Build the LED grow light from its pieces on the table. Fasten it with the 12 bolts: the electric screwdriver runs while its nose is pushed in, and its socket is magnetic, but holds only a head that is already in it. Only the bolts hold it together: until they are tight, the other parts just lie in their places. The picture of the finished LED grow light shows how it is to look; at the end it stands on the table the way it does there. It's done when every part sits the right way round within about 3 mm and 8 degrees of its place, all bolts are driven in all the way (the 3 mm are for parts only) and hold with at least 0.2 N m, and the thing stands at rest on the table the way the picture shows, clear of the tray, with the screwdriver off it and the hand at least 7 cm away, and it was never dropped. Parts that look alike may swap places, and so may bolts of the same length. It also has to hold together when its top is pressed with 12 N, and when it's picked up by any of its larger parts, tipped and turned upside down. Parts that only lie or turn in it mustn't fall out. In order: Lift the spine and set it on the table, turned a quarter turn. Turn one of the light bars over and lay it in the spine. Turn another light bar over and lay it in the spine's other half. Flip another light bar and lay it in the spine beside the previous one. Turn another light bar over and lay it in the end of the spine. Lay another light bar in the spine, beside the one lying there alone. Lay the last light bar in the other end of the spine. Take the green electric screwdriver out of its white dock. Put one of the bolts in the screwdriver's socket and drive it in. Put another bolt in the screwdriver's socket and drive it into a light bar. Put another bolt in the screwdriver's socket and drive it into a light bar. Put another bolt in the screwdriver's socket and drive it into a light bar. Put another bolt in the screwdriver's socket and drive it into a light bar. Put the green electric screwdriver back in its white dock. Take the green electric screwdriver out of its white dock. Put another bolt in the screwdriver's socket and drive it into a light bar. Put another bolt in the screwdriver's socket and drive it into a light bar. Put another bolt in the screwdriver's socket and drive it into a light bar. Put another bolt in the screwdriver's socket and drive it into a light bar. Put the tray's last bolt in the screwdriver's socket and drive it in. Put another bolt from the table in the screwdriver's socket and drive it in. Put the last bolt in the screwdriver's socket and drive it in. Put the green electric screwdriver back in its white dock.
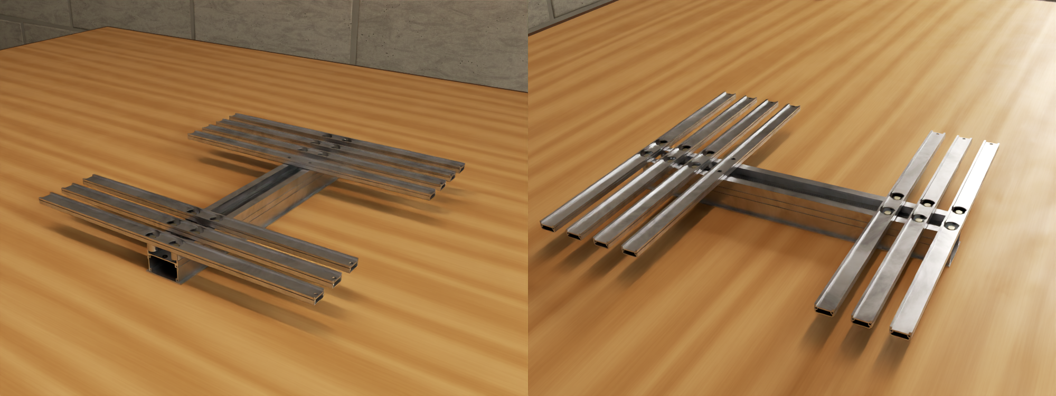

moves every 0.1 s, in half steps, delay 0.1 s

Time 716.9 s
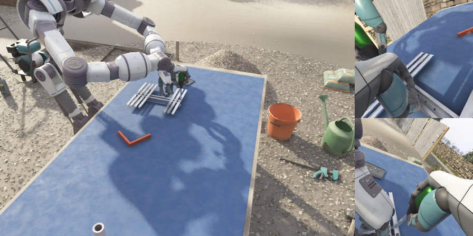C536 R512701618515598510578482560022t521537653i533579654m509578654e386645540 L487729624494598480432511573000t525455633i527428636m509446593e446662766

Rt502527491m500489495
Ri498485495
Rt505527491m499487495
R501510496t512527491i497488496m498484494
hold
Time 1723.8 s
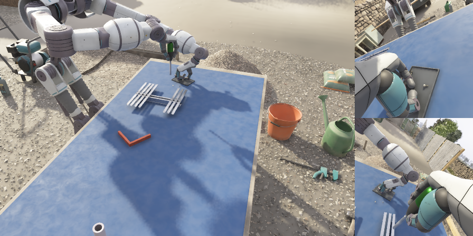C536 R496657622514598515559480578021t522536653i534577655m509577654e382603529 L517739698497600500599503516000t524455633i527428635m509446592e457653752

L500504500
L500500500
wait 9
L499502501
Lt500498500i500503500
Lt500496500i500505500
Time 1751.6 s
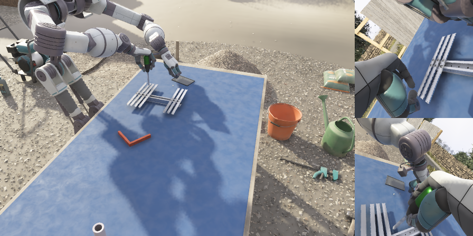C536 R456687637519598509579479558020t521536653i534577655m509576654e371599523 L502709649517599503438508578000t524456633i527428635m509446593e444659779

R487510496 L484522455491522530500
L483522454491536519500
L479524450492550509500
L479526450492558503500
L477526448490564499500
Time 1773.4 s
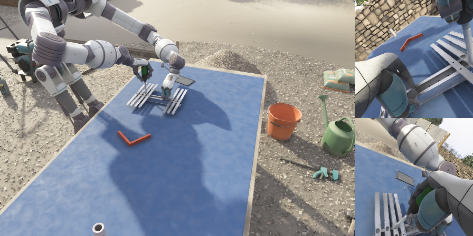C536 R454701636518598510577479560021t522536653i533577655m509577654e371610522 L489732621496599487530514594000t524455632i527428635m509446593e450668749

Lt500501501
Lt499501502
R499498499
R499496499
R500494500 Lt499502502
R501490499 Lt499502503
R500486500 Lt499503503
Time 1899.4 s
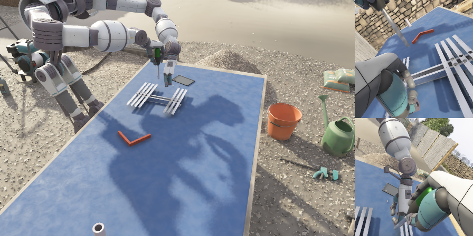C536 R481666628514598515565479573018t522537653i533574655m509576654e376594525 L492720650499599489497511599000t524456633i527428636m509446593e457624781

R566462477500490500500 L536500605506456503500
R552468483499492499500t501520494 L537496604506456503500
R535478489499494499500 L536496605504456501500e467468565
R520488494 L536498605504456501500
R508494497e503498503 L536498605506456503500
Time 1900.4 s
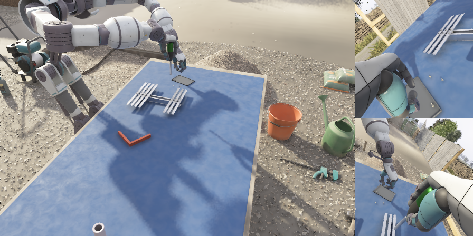C536 R495657623513598516559479578018t522537653i533574655m509576654e382598529 L512719703500600497428502569000t524456633i527428636m509446593e437616812

R499498499 L529500580504464501500e474500528
L523498560504472498500
L517500541504482498500
L511500524503490500500
L505500510
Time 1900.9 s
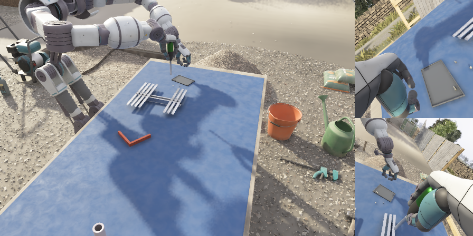C536 R495657622513598516559479578018t522537653i533574655m509576654e382598529 L518719720500600500412500548000t524456633i527428636m509446593e432617817

hold
hold
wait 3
Rt500520494
hold
hold
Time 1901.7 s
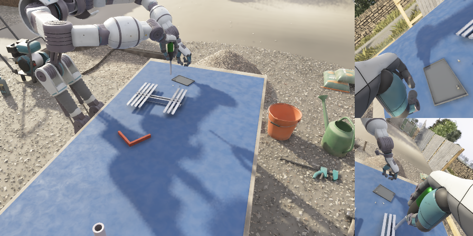C536 R495657622513598516559479578018t521537653i533574655m509576654e382598529 L518719720500600500412500548000t524456633i527428636m509446593e432617817

hold
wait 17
Rt500520494
hold
hold
hold
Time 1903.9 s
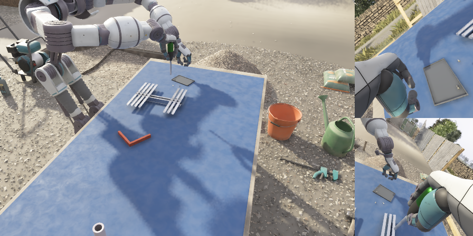C536 R495657622513598516559479578017t521537653i533574654m508576654e382598529 L518719720500600500412500548000t524456633i527428636m509446593e432617817

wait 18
Rt502528490i498488495m499487494
Rt502532488i498486494m499485493
Ri498486495
Rt503534487i498485495m500484493
Ri497485495
hold
Rt503532488i497486495m499485493
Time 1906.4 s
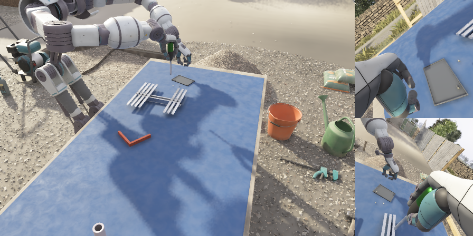C536 R495657622513598516559479578017t521538653i534573654m509576654e382598529 L518719720500600500412500548000t524456633i527428636m509446593e432617817

Rt503531488i497487495
Rt502530489m499486494
Rt502529489i497488495
Rt502529490
hold
Rt503530489i498487496
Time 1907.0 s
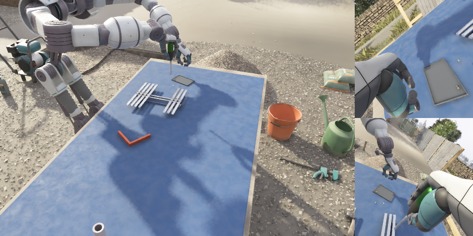C536 R495657622513598516559479578017t521538653i534574655m509577654e382598529 L518719720500600500412500548000t524456633i527428636m509446593e432617817

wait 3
Rt503529489
Rt503529490
Rt503528490
hold
Ri498488495
Rm499487494
hold
Rt503529490m499486494
Rt503530489i497487496
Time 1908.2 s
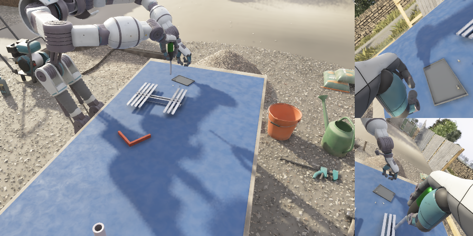C536 R495657622513598516559479578017t521538653i534574654m508576654e382598529 L518719720500600500412500548000t524456633i527428636m509446593e432617817

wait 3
Rt503529489
Rt503529490
hold
Rt503528490i498488495
hold
hold
Rt503529490i497487496
Rt503530489
Ri497487495
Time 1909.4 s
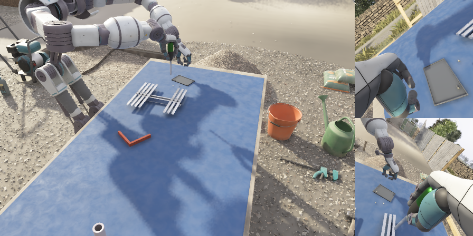C536 R495657622513598516559479578017t521538653i534574654m508576654e382598529 L518719720500600500412500548000t524456633i527428636m509446593e432617817

hold
Rt503529489
hold
Rt503530489
Rm500485494
hold
hold
hold
hold
hold
Rt503529489
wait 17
Rm499485493
hold
hold
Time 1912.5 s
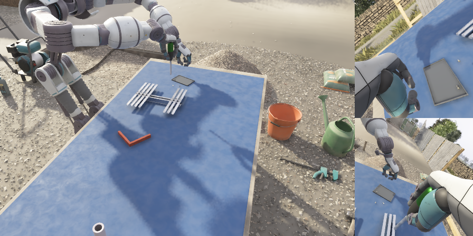C536 R495657622513598516559479578017t521538653i534574654m509576654e382598529 L518719720500600500412500548000t524456633i527428636m509446593e432617817

hold
Rt503530489
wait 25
Rt504530489
hold
hold
Rt503530489
hold
hold
hold
hold
hold
hold
hold
hold
hold
hold
hold
hold
hold
hold
hold
hold
hold
hold
hold
hold
Ri498487496
hold
hold
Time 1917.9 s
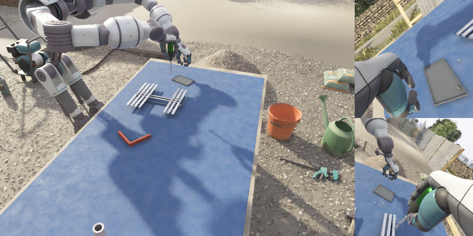C536 R495657622513598516559479578017t522538653i534574654m509576654e382598529 L518719720500600500412500548000t524456633i527428636m509446593e432617817

hold
Rt502529489
Rt502528490
Ri497488496
hold
Rm499486494
hold
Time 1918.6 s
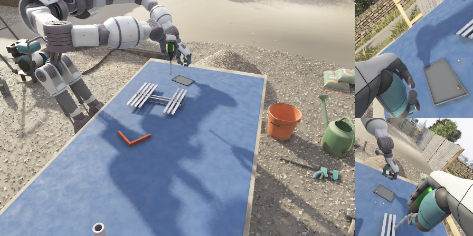C536 R495657622513598516559479578017t521538653i534574655m508576654e382598529 L518719720500600500412500548000t524456633i527428636m509446593e432617817

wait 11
L499500499t500498500i500502500
L494504495500498500500t500495500i500505500
L490510485i500505500
L479518470500498500500t500496500i500505500
L469526454t500500499i500501499
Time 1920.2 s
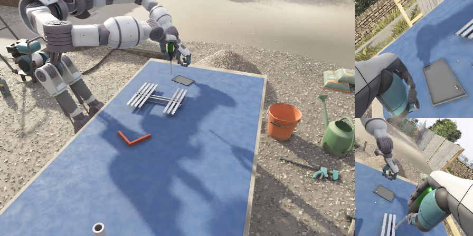C536 R495657623513598516559479578017t521538653i534574655m508576654e382598529 L517720718500600500412500547000t524451633i527433636m509446593e433618816

L456534439500504497500t501498498i501503498m500500498e518522478
L447542431498510496500t501495497i501505497m500501496
L448542432497516494500i501506498
L453542439496518496500m500500496
L466536457496516496500t501495498m500500496e512522484
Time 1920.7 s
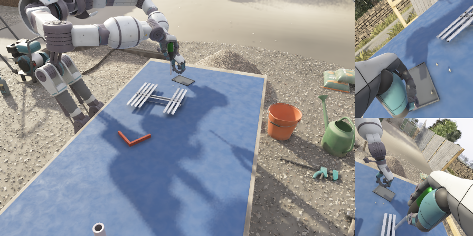C536 R495657622513598516559479578017t521538653i534574655m508576654e382598529 L505731701503600499416503555000t524451632i528435635m509446588e436625810

L475530471497514497500m500500496
L488524486m500500496
L496518493m500500496
Ri498487495 L499516499m500500496
Rt502528490 L500512500m500499497
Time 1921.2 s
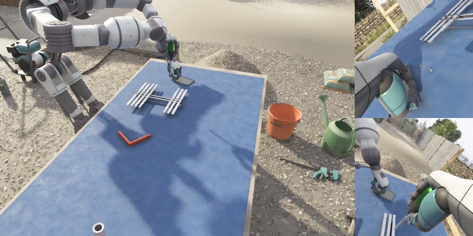C536 R495657622513598516559479578017t521538653i534574655m508576654e382598528 L501737697504600497420505560000t524450633i528435635m509446582e438629808

L501508501m500499498
Lm500499498
L500502500m500499498
Lm500499499
hold
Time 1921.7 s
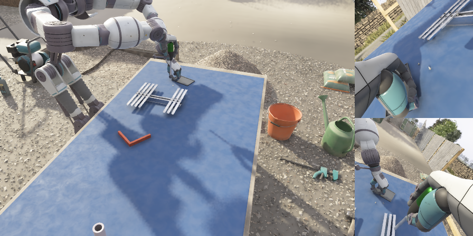C536 R495657622513598516559479578017t521538653i534574654m508576654e382598528 L502738697504600497420505560000t524450633i528435635m509444579e438629808

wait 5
Lt501493497i501506496m500500501
L500500503t502487494i503512493m500500502
L502500504500502497500t503480489i504518488
L503502506t503479488i504519487m500500501
L504502504t504481489i504518488m500500499
L506504505t504483490i504517489
L504506507
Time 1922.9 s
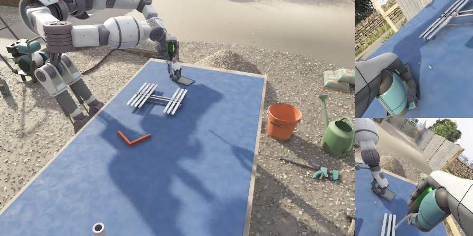C536 R495657622513598516559479578017t521538653i534574654m508576654e382598528 L502738698505600497421506560000t523448632i528436635m509444579e438629808

L503508508t504482490i504517489
L503508508t504481489i504518488
L505508510501500501500t504480488i504519487
L506508511i504519488
L507500507t504481489i504518488
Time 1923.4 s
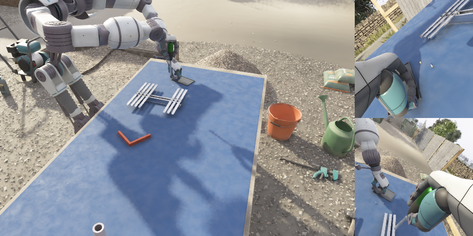C536 R495657622513598516559479578017t521538653i534574654m508576654e382598528 L503739700504600497421505561000t523448632i528436635m509444579e438629808

L504500507
L503500506t504482489
Ri497487495 L504500504
L503498503t504481489
L500496500t504482490i504517489m500500499
